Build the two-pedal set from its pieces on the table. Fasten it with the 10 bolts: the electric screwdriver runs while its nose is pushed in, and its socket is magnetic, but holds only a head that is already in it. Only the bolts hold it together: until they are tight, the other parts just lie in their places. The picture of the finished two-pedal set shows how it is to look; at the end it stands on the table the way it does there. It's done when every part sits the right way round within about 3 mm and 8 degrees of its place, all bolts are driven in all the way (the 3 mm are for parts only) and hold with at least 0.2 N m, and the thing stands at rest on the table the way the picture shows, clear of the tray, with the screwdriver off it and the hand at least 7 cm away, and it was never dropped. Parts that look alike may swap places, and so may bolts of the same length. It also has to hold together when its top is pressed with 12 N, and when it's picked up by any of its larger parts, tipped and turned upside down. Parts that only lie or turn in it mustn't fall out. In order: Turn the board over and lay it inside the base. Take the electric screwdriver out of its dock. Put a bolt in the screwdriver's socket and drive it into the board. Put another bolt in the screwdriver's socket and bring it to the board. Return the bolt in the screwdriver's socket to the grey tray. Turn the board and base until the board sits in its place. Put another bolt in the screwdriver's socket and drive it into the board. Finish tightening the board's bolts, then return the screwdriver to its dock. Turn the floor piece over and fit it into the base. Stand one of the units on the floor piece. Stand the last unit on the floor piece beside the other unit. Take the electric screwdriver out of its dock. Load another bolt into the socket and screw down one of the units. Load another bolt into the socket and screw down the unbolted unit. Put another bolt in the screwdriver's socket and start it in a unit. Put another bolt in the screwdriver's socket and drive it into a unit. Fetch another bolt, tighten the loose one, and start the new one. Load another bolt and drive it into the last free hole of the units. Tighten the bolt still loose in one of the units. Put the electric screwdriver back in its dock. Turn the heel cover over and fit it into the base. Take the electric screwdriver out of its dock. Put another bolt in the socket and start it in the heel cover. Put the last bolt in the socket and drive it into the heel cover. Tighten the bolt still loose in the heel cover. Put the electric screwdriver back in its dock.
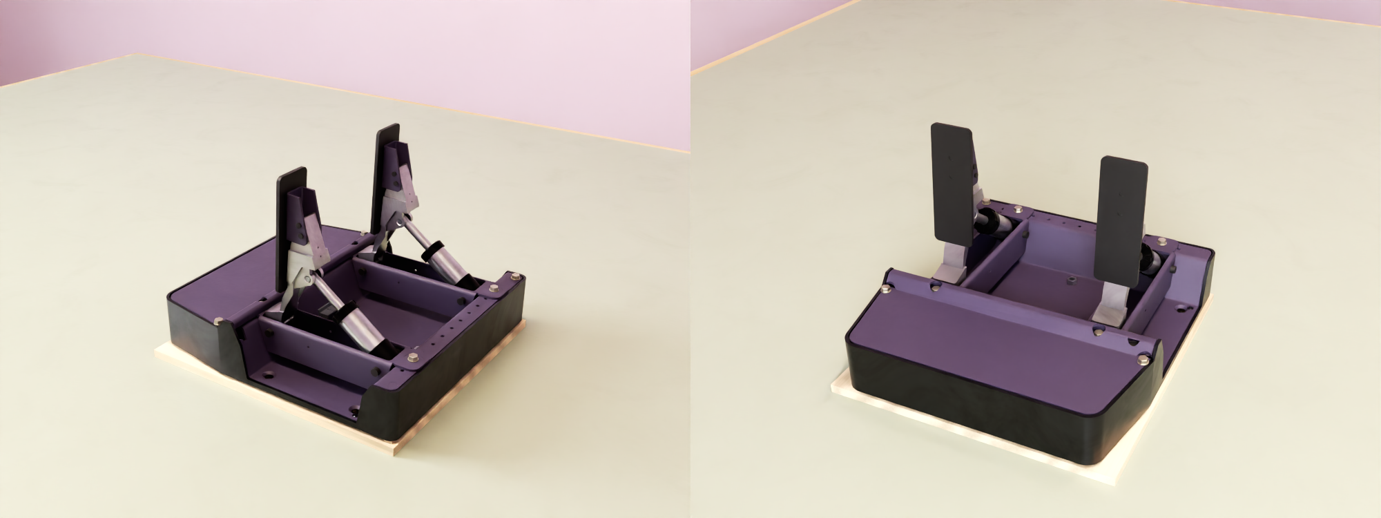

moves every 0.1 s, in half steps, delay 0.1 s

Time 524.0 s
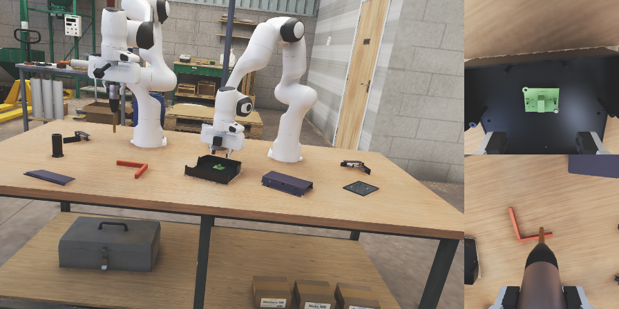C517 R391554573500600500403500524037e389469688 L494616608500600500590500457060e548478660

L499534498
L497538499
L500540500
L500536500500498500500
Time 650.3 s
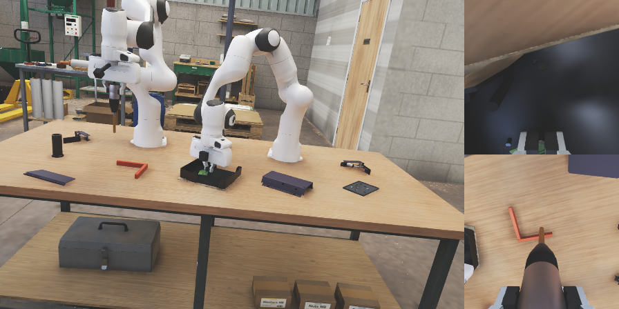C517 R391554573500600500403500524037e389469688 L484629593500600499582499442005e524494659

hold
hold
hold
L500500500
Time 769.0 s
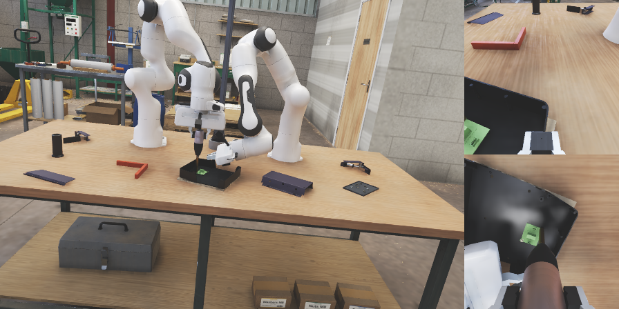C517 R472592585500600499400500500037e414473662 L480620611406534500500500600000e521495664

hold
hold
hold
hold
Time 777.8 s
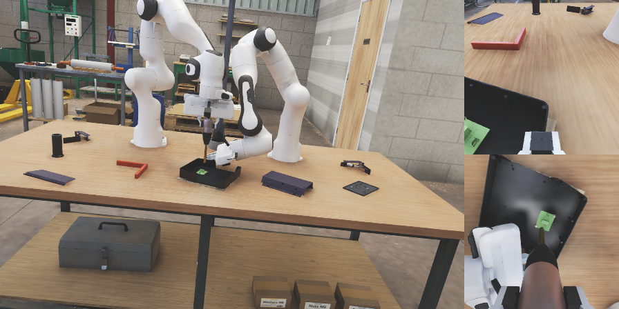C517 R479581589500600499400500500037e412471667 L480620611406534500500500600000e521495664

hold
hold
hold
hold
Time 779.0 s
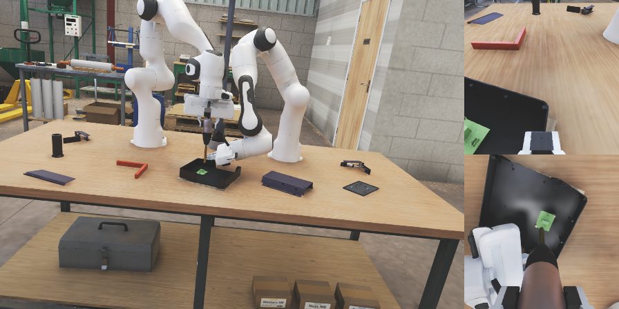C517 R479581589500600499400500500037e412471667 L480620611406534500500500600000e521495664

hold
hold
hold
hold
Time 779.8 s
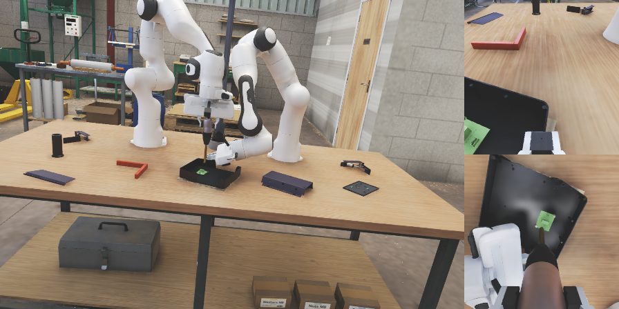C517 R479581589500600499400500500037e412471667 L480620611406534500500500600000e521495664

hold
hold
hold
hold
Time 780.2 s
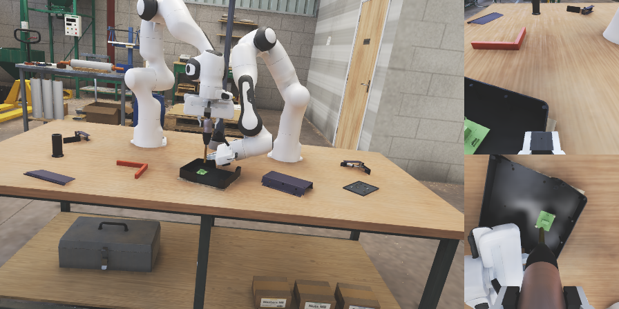C517 R479581589500600499400500500037e412471667 L480620611406534500500500600000e521495664

hold
hold
hold
hold
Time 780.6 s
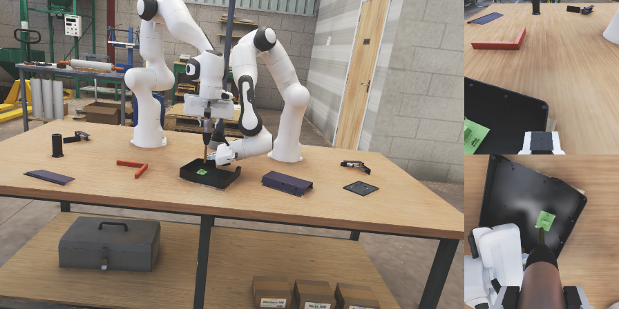C517 R479581589500600499400500500037e412471667 L480620611406534500500500600000e521495664

hold
hold
hold
hold
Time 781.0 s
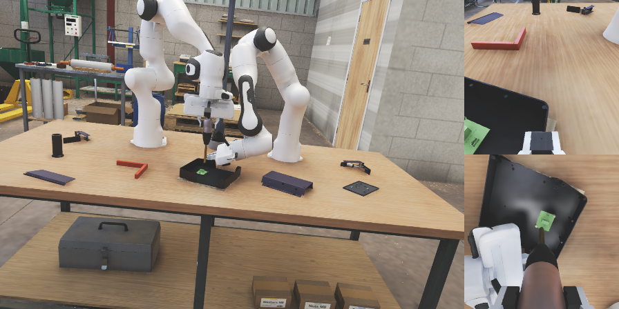C517 R479581589500600499400500500037e412471667 L480620611406534500500500600000e521495664

hold
hold
hold
hold
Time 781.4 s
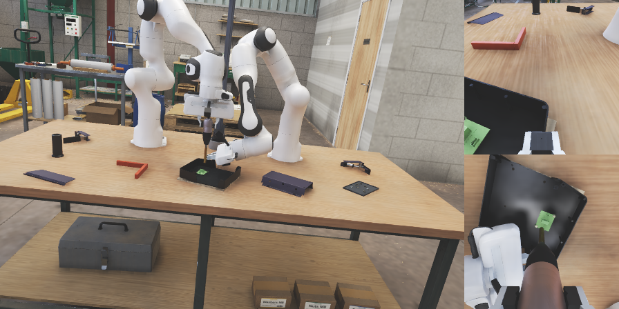C517 R479581589500600499400500500037e412471667 L480620611406534500500500600000e521495664

hold
hold
hold
hold
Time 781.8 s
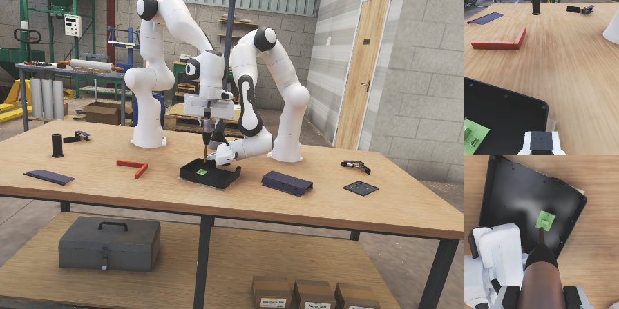C517 R479581589500600499400500500037e412471667 L480620611406534500500500600000e521495664

hold
hold
hold
hold
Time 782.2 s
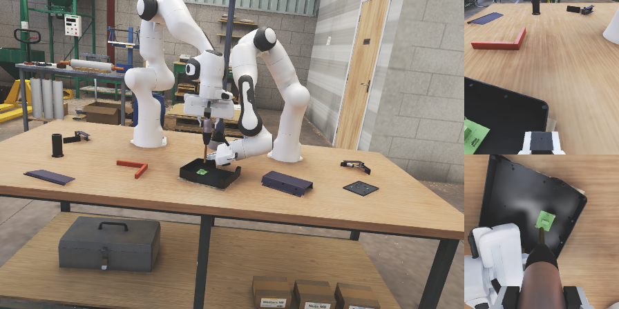C517 R479581589500600499400500500037e412471667 L480620611406534500500500600000e521495664

hold
hold
hold
hold
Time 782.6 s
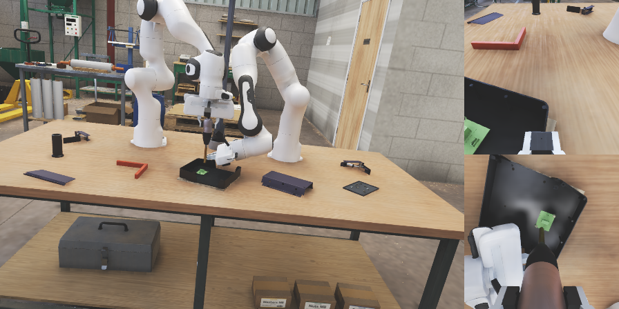C517 R479581589500600499400500500037e412471667 L480620611406534500500500600000e521495664

hold
hold
hold
hold
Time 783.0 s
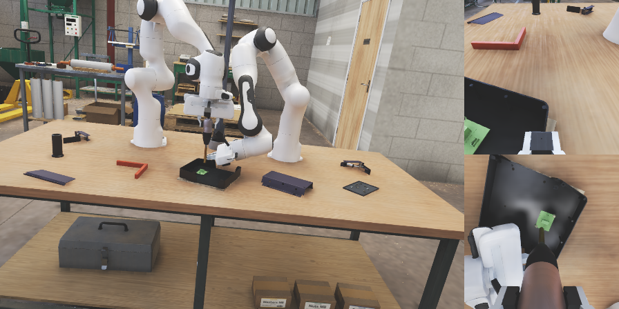C517 R479581589500600499400500500037e412471667 L480620611406534500500500600000e521495664

hold
hold
hold
hold
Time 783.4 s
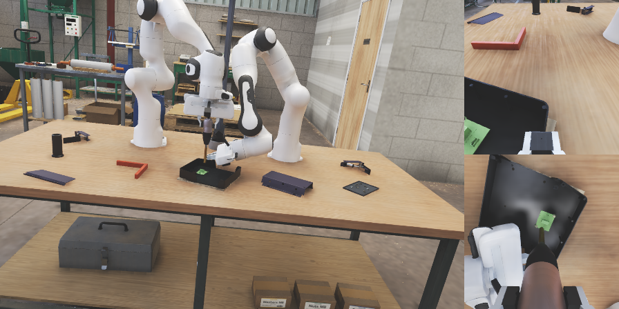C517 R479581589500600499400500500037e412471667 L480620611406534500500500600000e521495664

hold
hold
hold
hold
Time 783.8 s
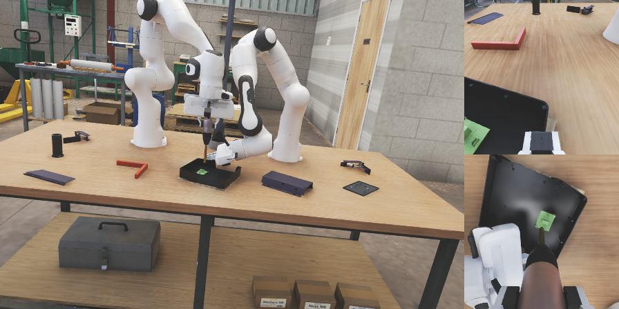C517 R479581589500600499400500500037e412471667 L480620611406534500500500600000e521495664

hold
hold
hold
hold
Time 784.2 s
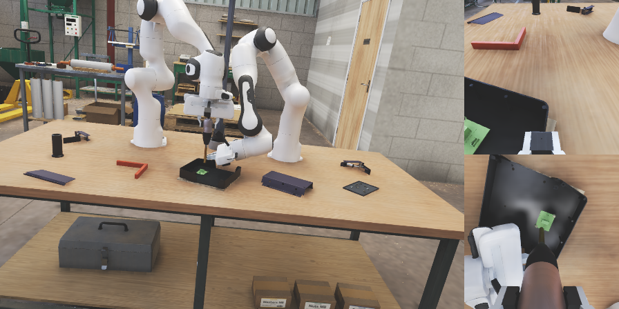C517 R479581589500600499400500500037e412471667 L480620611406534500500500600000e521495664

hold
hold
hold
hold
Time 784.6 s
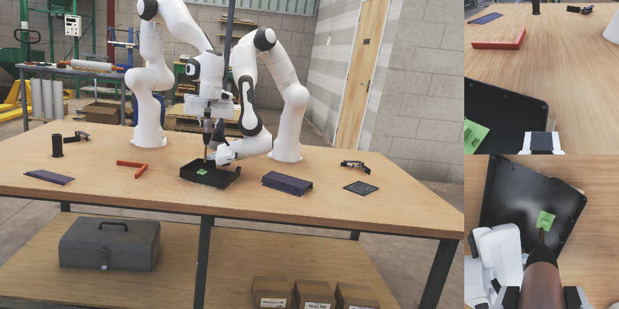C517 R479581589500600499400500500037e412471667 L480620611406534500500500600000e521495664

hold
hold
hold
hold
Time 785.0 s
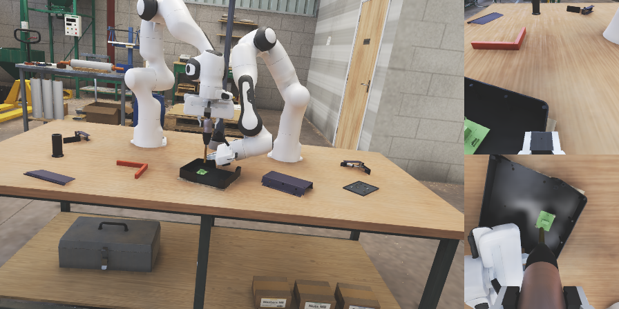C517 R479581589500600499400500500037e412471667 L480620611406534500500500600000e521495664

hold
hold
hold
hold
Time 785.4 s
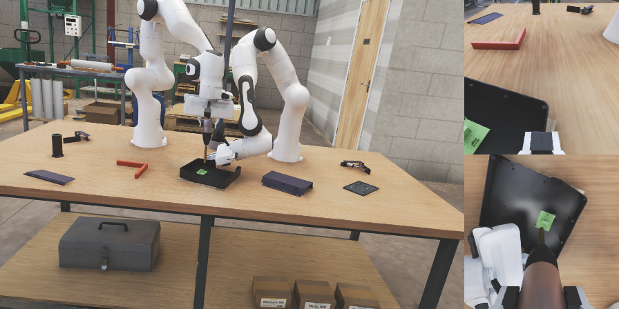C517 R479581589500600499400500500037e412471667 L480620611406534500500500600000e521495664

hold
hold
hold
hold
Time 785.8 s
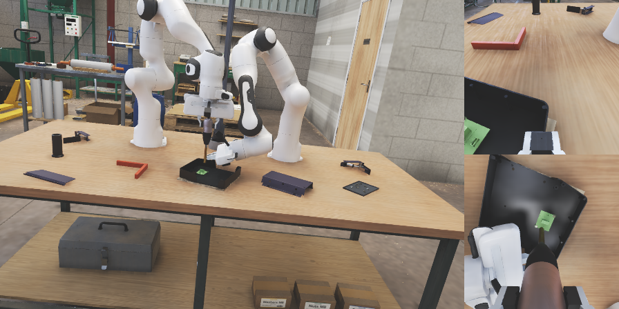C517 R479581589500600499400500500037e412471667 L480620611406534500500500600000e521495664

hold
hold
hold
hold
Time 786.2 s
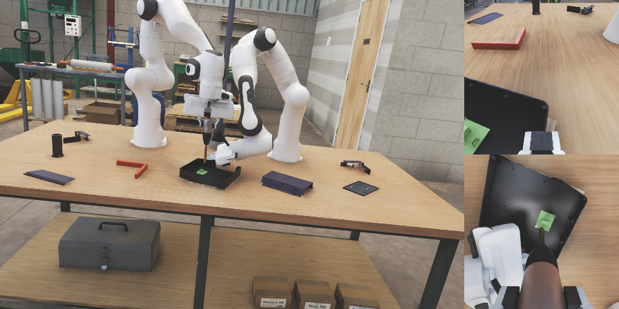C517 R479581589500600499400500500037e412471667 L480620611406534500500500600000e521495664

hold
hold
hold
hold
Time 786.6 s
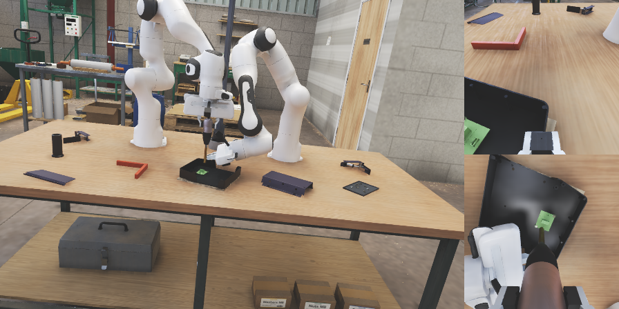C517 R479581589500600499400500500037e412471667 L480620611406534500500500600000e521495664

hold
hold
hold
hold
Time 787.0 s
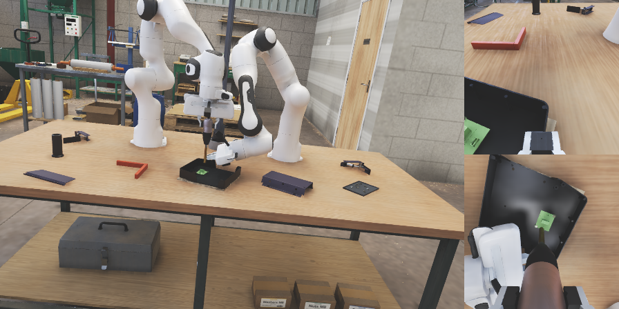C517 R479581589500600499400500500037e412471667 L480620611406534500500500600000e521495664

hold
hold
hold
hold
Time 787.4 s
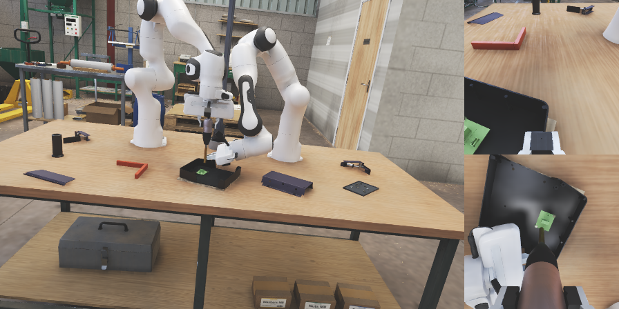C517 R479581589500600499400500500037e412471667 L480620611406534500500500600000e521495664

hold
hold
hold
hold
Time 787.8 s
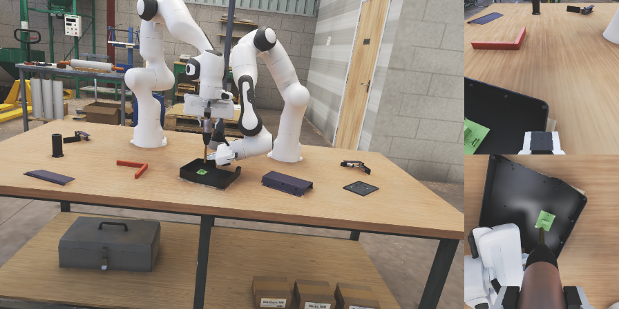C517 R479581589500600499400500500037e412471667 L480620611406534500500500600000e521495664

hold
hold
hold
hold
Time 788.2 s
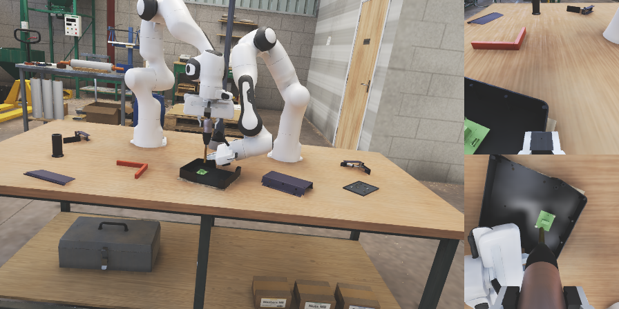C517 R479581589500600499400500500037e412471667 L480620611406534500500500600000e521495664

hold
hold
hold
hold
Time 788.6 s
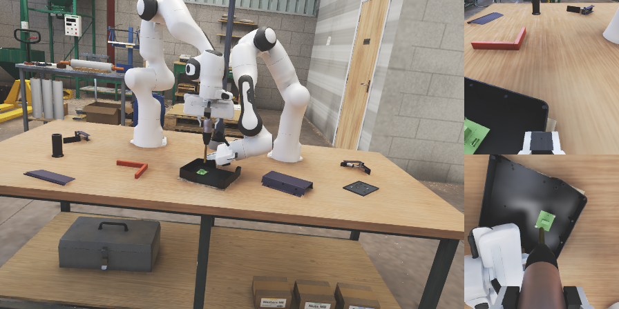C517 R479581589500600499400500500037e412471667 L480620611406534500500500600000e521495664

hold
hold
hold
hold
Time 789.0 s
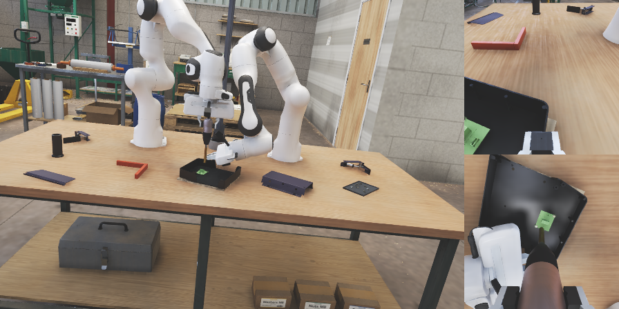C517 R479581589500600499400500500037e412471667 L480620611406534500500500600000e521495664

hold
hold
hold
hold
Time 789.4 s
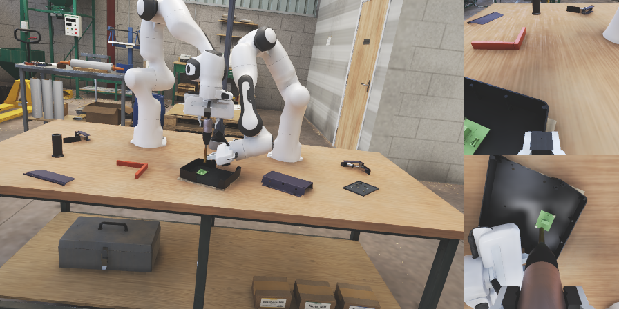C517 R479581589500600499400500500037e412471667 L480620611406534500500500600000e521495664

hold
hold
hold
hold
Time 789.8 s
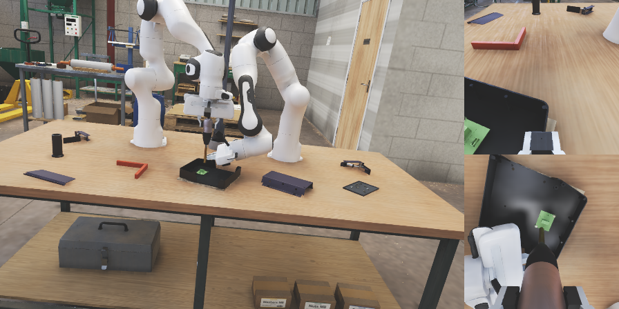C517 R479581589500600499400500500037e412471667 L480620611406534500500500600000e521495664

hold
hold
hold
hold
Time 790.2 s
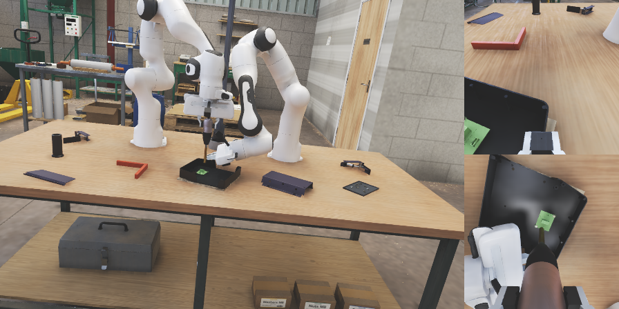C517 R479581589500600499400500500037e412471667 L480620611406534500500500600000e521495664

hold
Re494500494
hold
Re493500492
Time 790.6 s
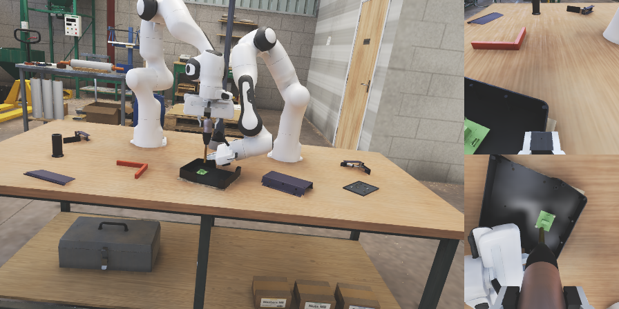C517 R479581589500600499400500500037e411471667 L480620611406534500500500600000e521495664

hold
Re490500491
Re487500488
R500500500500498500500e487502486
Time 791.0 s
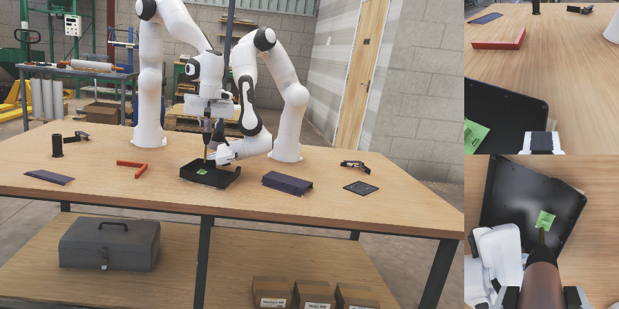C517 R479581589500600499400500500037e410471666 L480620611406534500500500600000e521495664

R497500499500490500500
R496498499500480500500
R493498498500468500500e481500488
R493498498500456500500
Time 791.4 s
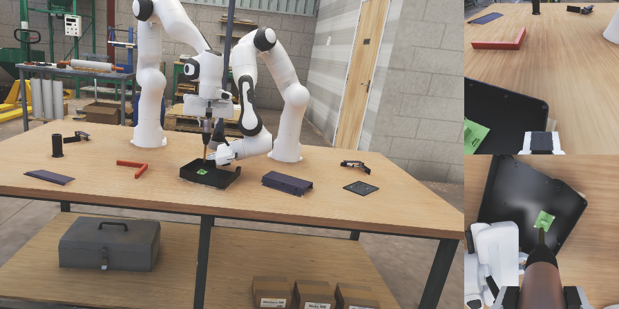C517 R479581589500600499400500492037e408471664 L480620611406534500500500600000e521495664

R496498499501448502500e480502484
R498498501501444502500
R499498498500442500500
R501498497500442500500e476506479
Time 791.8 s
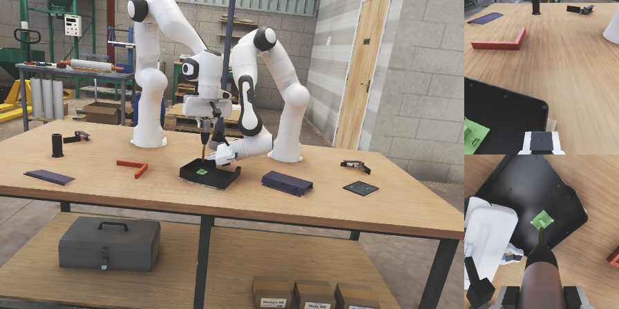C517 R477581589500600499413499451037e403471661 L480620611406534500500500600000e521495664

R502498499500442500500
R502498499500442500500
R502498499500442500500
R503498501502442499500
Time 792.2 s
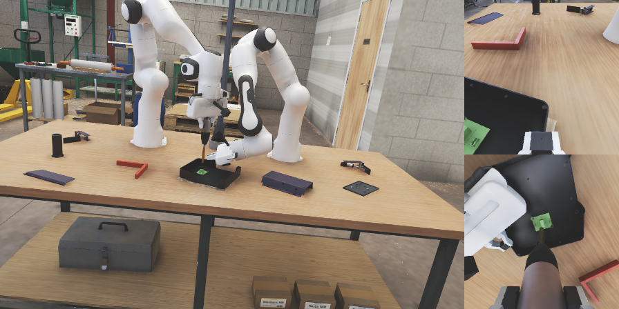C517 R478581589500600499443499418037e398473656 L480620611406534500500500600000e521495664

R501498502502442499500
R503500501499446498500e471514472
R510504503499452498500
R515508507500462500500
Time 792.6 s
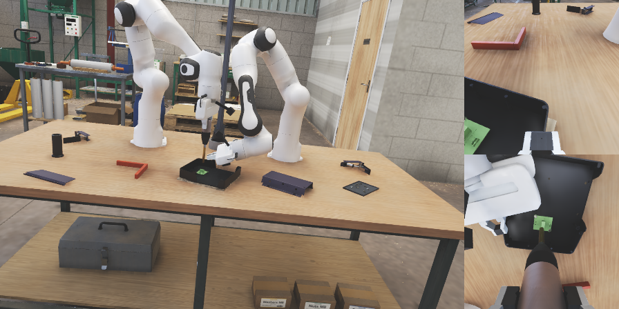C517 R478581589501600499482499402037e392475651 L480620611406534500500500600000e521495664

R520512510500476500500e499512473
R520514508500488500500
R512512504
R508506504
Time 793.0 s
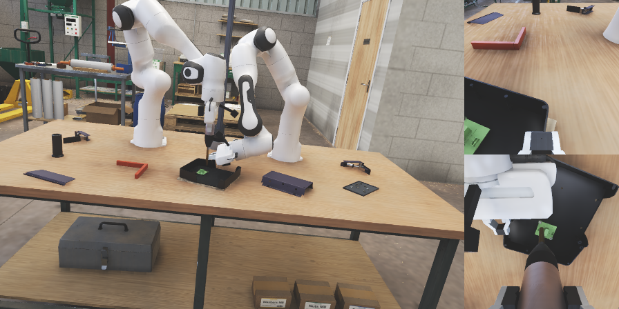C517 R482584591501600500498500400037e391478646 L480620611406534500500500600000e521495664

R503502501
R502500499500498500500
hold
R500498500
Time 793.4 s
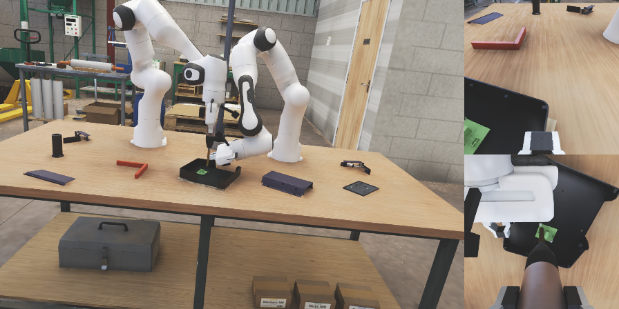C517 R483585591501600500499500400037e392478645 L480620611406534500500500600000e521495664

hold
hold
hold
hold
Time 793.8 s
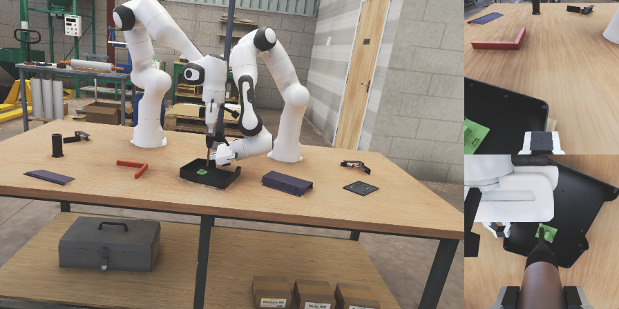C517 R483585591501600500499500400037e392478645 L480620611406534500500500600000e521495664

hold
hold
hold
hold
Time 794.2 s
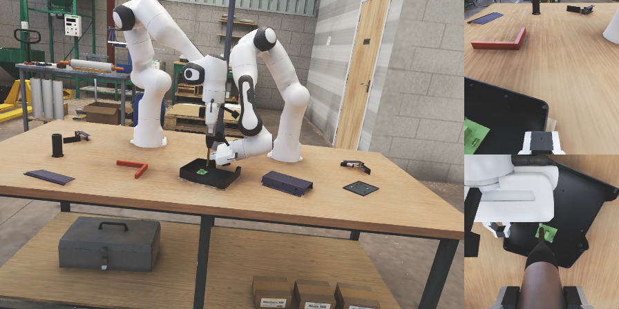C517 R483585591501600500499500400037e392478645 L480620611406534500500500600000e521495664

hold
hold
hold
hold
